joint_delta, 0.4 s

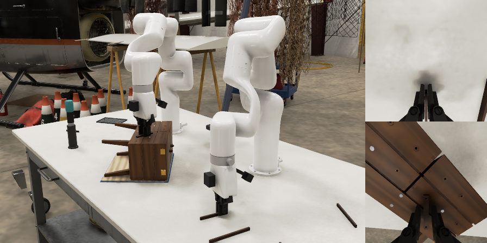R joints 44 16 2 106 -1 59 40, 437 54 177, 0 0 -100, -11 99 0, 20. L joints 4 11 -27 144 11 27 -43, 426 494 28, 0 0 -100, 19 98 0, 5. Camera 1191 1366 635, -56 -78 -27, -81 58 -2

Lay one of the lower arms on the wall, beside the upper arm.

R495483501497509514492500 L511466486499463530530495
